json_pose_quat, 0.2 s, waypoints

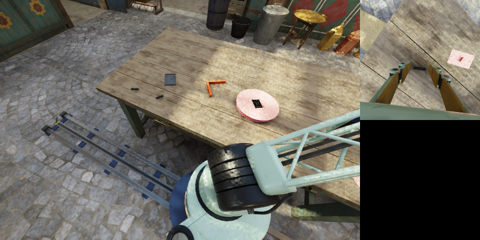R -293 -750 45, 0 1 -100, 43 90 1, 68. Base. Camera 41 174 664, 48 -29 -83, -51 -86 0
{"arm": {"position": [-0.293, -0.750, 0.045], "rotation": [0.001, 0.219, 0.976, 0.004], "gripper": 0.068}, "base": [0.000, 0.000, 0.000]}

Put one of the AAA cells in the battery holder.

{"arm": {"position": [-0.293, -0.750, 0.044], "rotation": [0.000, 0.224, 0.975, 0.006], "gripper": 0.062}, "base": [0.000, 0.000, 0.001]}
